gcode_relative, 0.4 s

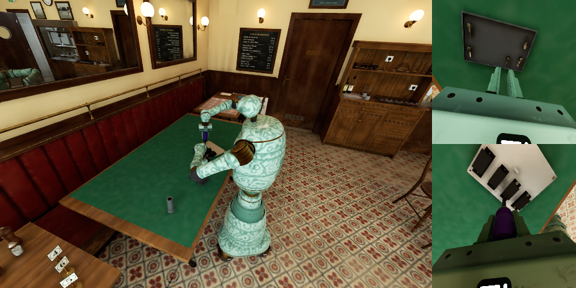R 496 -221 217, -1 0 -100, -87 -50 0, 37. L 422 22 50, 0 0 -100, 95 -31 0, 15. Base. Camera -81 1052 996, 30 -80 -52, -93 -37 4

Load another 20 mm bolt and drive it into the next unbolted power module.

T1 G91 G1 X-0.5 Y0.3 Z-5.6 A0.0 B0.0 C0.0 S27.3
T2 G91 G1 X-8.9 Y5.5 Z0.0 A0.0 B0.0 C0.5 S15.2
